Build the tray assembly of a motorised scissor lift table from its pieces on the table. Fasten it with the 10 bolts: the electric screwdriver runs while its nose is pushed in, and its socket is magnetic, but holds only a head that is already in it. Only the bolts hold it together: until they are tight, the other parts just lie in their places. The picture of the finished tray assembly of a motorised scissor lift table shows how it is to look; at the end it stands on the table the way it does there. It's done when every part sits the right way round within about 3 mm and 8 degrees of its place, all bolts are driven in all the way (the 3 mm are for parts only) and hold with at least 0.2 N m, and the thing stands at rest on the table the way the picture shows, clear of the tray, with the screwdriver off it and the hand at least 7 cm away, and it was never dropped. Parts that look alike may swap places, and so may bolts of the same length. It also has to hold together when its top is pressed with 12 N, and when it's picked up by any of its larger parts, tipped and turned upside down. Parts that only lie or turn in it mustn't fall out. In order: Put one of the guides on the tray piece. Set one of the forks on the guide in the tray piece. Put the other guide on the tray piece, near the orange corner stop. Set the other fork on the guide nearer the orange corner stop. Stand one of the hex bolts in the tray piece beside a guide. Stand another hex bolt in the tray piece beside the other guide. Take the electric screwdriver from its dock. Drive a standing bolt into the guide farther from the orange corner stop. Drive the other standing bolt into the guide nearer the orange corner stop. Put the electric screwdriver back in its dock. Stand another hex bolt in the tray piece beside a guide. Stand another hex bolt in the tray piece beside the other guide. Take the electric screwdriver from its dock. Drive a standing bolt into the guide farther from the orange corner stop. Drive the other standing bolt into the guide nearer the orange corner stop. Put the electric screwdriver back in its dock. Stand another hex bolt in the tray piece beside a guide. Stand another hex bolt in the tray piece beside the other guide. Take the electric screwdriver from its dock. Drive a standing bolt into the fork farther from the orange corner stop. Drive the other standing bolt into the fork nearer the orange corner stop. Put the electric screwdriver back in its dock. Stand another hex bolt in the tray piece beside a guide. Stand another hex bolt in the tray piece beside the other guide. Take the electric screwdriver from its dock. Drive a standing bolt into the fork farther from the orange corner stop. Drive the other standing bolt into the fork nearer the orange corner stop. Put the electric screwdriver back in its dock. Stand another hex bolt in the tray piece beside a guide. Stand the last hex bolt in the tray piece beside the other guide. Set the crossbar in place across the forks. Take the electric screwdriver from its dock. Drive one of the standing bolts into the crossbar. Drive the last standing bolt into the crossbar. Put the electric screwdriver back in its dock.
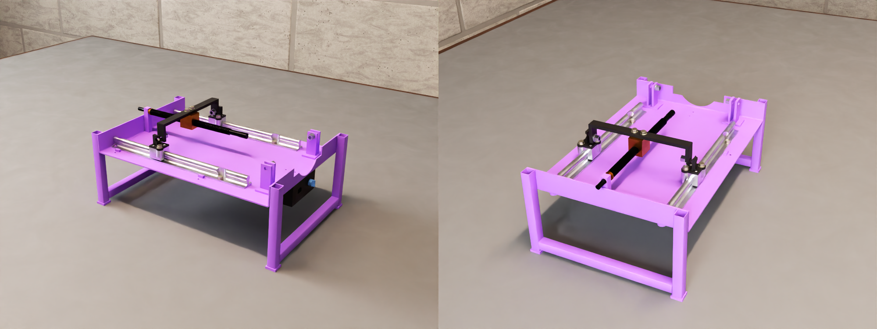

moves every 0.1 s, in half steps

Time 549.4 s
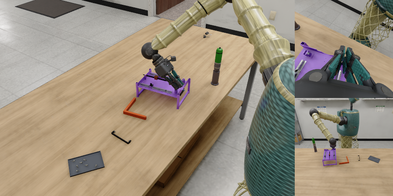C538 R536705540562572469456499410006e598595569

hold
R499500499500500500514
R499498499500500500511
hold
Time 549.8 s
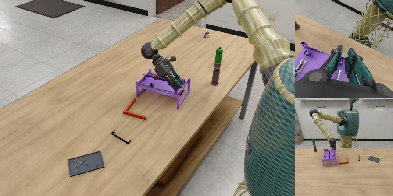C538 R536705540562572469456499410016e598595569

R501498499
R501500499
hold
hold
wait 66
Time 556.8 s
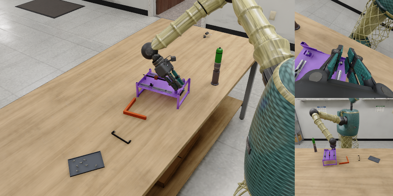C538 R536705540562572469456499410017e598595569

R500494497
R500488497
R500482497
R499476496
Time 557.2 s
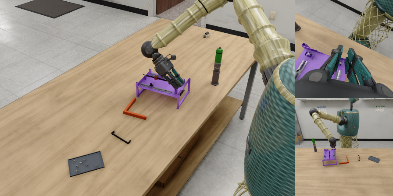C538 R536702540562572469456499410017e599594569

R489470491
R478464485501500501500
R468460478501498504500
R461456474501496504500
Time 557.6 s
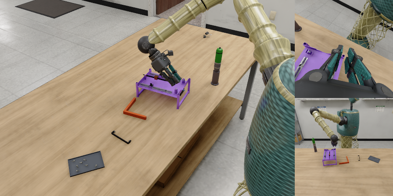C538 R531694536561573470457499410017e597589567

R450456468501496504500
R437458463500498506500e458476477
R429462460501496507500
R427466459501496507503
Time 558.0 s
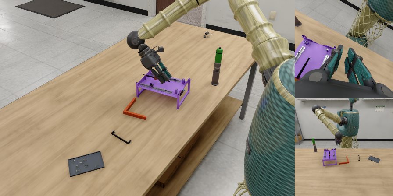C538 R516685529559576473460498408017e587583561

R426470452503496509503
R432474446501496510495
R438480441500496508500
R443486435500496508495
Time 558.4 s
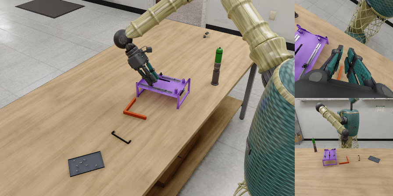C538 R501680517555580476464497407014e574578554

R446496427503494509500
R451504420503494509500
R451512417501496510500
R451516417501496510500
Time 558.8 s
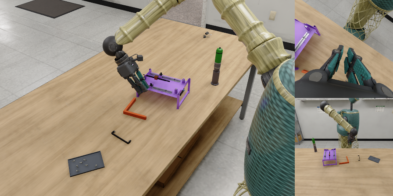C538 R491681502552583480468497405014e561574544

R451518420501496510500
R451518420500496508500
R448520423501496507500
R443524427503496509503
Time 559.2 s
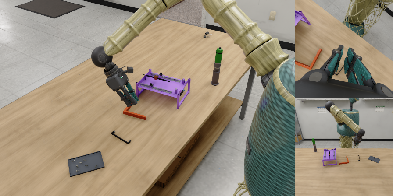C538 R478686482548586483472497404014e547574533

R439528428501494510503
R438528429501494510503
R438534432503496509496
R440542435503496509495
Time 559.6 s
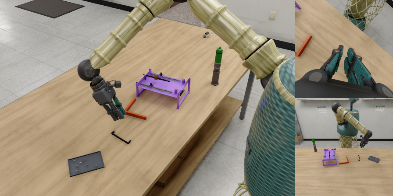C538 R464693467543589487477497403011e532577521

R442546439503494509500
R442546442503494509500
R445554445501494510500e446540452
R447560448501494510500
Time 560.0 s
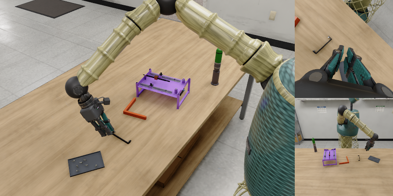C538 R451704454539592491482498402012e519584509

R449564449503496509500
R450562451503496509503
R456560454503494509500
R463556461503494509495
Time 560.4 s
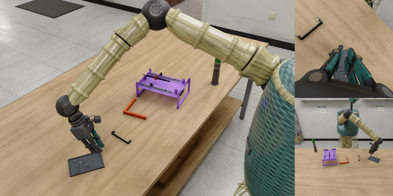C538 R441718444535594494486499401015e508594497

R468552467504496507500
R472546471503498506500
R481536480501498504500
R488528487
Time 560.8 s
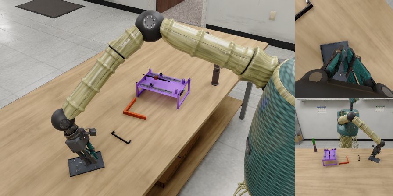C538 R435727438532595496488500401011e502602489

R492518494500500503500
R497510497
R499504499
hold
hold
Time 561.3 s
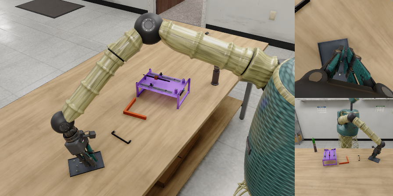C538 R434729437531595496488500401011e501604487

hold
hold
hold
hold
hold
hold
hold
R500500500
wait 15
R500504500
R499506499
R499506499
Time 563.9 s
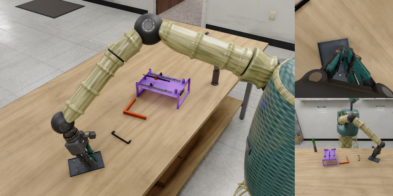C538 R434730437531595496488500401011e501605487

R500506500
R500506500
R500508500
R499508499
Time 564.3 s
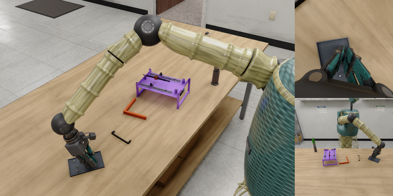C538 R434732437531595496488500401011e500606487

R500506500
R500500500
hold
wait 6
R500500500500500500489
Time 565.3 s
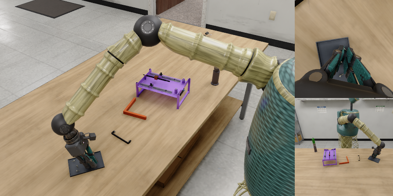C538 R434732437531595496488500401011e500606487

hold
hold
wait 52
R501496499
R501492499
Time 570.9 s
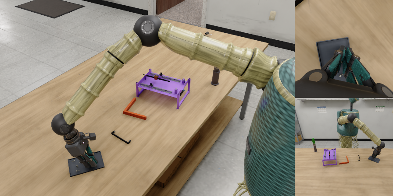C538 R434732437531595496488500401006e500606487

R500486500
R501478501
R507470507
R515464516
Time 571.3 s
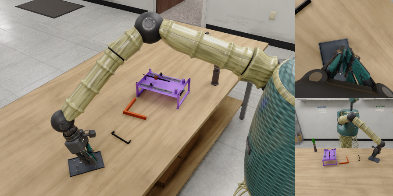C538 R434727438531595496488500401006e502602488

R522458526
R528454534
R539454543
R550456552
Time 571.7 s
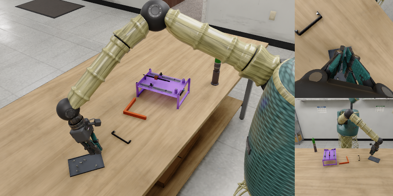C538 R441718445531595496488500401006e508593496

R555460558
R558462563
R558460566
R558458569
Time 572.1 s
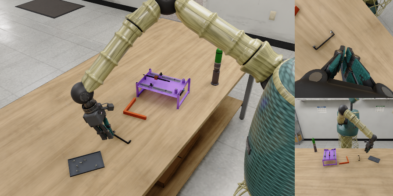C538 R454709459531595496488500401006e520582509

R558462569
R559470570
R559474573
R558476575
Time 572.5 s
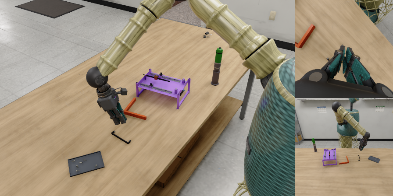C538 R467702474531595496488500401006e534574522

R557478573e564484558
R555480575
R554482576
R555484580500502497500
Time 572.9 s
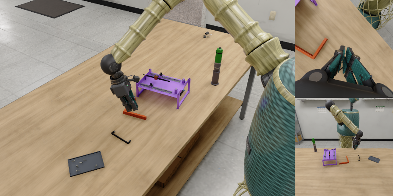C538 R480698491531595496488499401006e550571534

R555484580499504493500
R554482582499504493500
R552482583499506490500e570510549
R552482586497508489500
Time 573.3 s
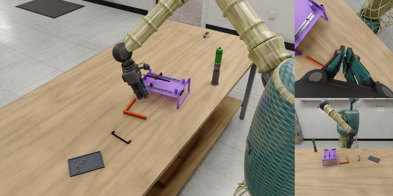C538 R492694509535593493484498401006e566572546

R551484587496510487500
R548486582496510487500
R551490579497510486500
R556492576498510483500
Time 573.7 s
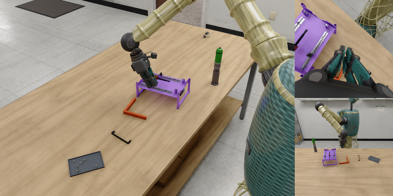C538 R502691525541590487477496403006e580576555

R562494573496510484500
R568496571496510484500
R571498565498510483500
R570502561498510483500e549518525
